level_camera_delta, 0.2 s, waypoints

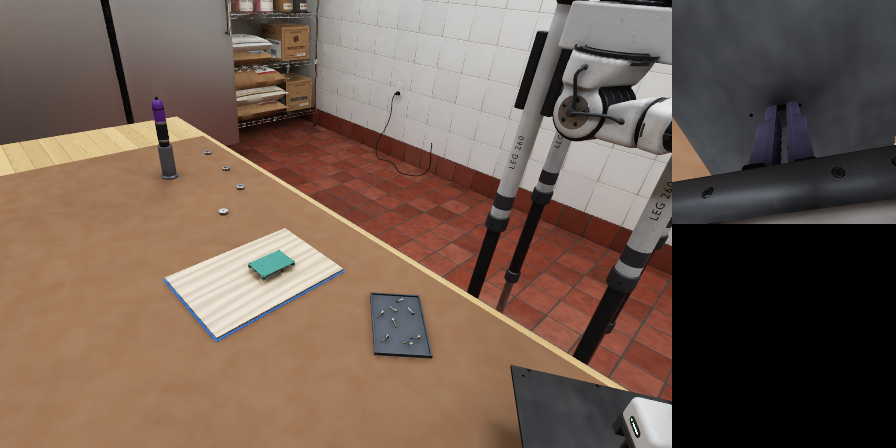R 332 425 193, 0 100 0, 97 0 -25, 7. Base. Camera 529, 3 52 85, 100 -6 0

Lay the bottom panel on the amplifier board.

R490499509499508500493
